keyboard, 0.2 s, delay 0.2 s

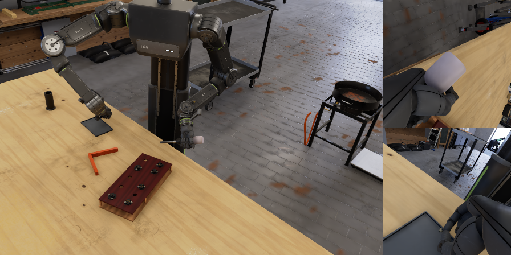R -378 1001 1463, -29 94 16, 49 0 87, 0, tips 15 33 90, 16 44 91, 6 37 58, -9 34 52, -18 34 47. L 58 933 1198, -18 -11 -98, -40 -90 18, 0, tips 30 -55 85, 17 -31 58, 5 -29 58, -8 -26 55, -18 -25 53. Base. Camera 1787, 4 57 82, 100 -8 0

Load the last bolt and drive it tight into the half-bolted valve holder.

R> d20 r7 s7 k1 e7 l4 L> a4 f6 w1
